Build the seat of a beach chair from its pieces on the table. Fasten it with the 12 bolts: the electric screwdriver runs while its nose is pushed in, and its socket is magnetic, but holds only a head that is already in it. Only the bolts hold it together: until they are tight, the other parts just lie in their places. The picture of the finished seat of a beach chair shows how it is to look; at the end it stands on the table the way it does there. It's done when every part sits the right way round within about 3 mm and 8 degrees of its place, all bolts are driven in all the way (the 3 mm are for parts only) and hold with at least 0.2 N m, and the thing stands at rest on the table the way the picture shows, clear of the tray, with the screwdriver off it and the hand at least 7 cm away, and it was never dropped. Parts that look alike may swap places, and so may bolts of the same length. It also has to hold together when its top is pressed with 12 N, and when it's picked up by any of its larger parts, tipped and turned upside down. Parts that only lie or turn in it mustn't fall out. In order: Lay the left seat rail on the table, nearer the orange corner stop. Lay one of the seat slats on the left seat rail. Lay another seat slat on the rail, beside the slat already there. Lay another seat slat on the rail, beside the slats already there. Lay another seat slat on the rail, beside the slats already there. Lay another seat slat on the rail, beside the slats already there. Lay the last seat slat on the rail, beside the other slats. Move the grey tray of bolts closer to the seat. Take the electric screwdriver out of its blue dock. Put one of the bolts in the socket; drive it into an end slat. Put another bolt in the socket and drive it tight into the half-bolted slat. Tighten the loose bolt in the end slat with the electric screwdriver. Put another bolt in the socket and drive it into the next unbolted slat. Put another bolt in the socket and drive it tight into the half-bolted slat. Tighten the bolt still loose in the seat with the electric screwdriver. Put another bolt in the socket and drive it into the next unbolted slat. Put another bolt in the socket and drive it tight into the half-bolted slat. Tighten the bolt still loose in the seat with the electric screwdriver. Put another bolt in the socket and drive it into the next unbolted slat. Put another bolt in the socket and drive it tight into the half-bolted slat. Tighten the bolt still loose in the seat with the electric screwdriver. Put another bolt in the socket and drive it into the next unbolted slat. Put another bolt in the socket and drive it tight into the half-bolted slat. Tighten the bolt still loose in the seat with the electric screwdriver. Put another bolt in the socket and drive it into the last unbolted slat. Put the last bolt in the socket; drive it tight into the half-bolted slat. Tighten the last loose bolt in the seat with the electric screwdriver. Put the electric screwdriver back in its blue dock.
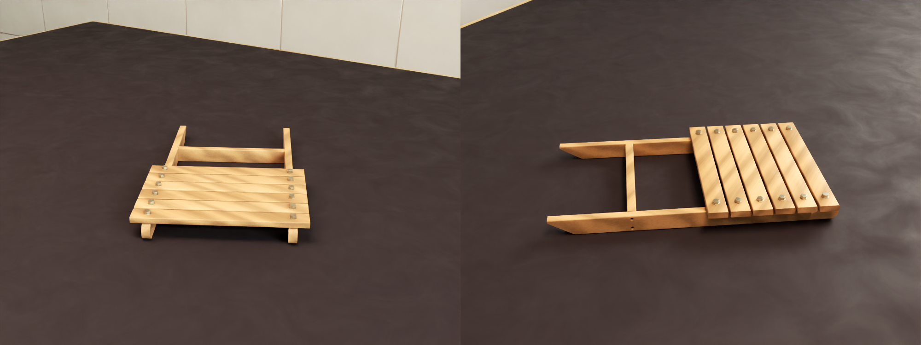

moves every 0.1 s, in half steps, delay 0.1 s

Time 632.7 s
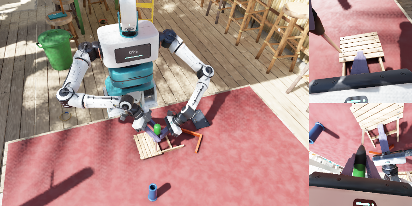C546 R510749434561577481530500595035e394702458 L503785452433571478469500595000e579723534

L502518504
L503522505
hold
hold
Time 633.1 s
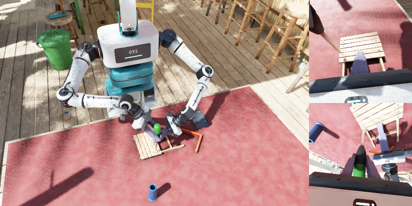C546 R510749434561577481530500595035e394701458 L503785452432570477469501595000e579724535

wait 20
R500502500
R500506500
R501510497
R501510497
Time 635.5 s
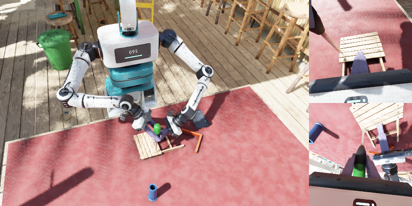C546 R510750434561577481530500595035e394702458 L503785452432570477469501595000e579724535

R500510500
R500506500
R501504497
R501502497
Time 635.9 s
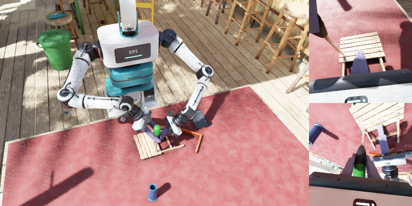C546 R510752434561577481530500595035e394703459 L503785452432570477469501595000e579724535

R500502500
R500502500
hold
hold
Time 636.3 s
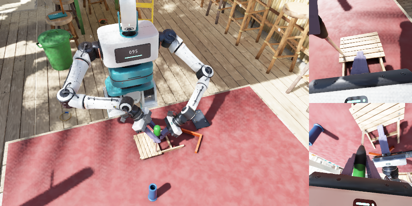C546 R510752434561577481530500595035e394703459 L503785452432570477469501595000e579724535

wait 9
R502502499
R502504499
R500504500
R499504498
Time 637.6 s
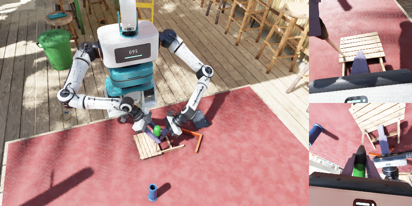C546 R510753434561577481530500595035e394704459 L503785452432570477469501595000e579724535

R499504498
R499504498
hold
R500502500
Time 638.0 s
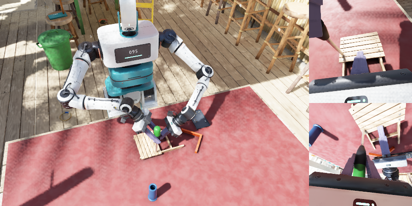C546 R510754434561577481530500595035e394704459 L503785452432570477469501595000e579724535

hold
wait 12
R501502497
R501506497
hold
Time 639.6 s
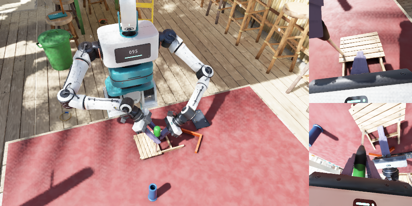C546 R510754434561577481530500595035e394704459 L503785452432570477469501595000e579724535

R500508500
hold
R501508497
R501508497
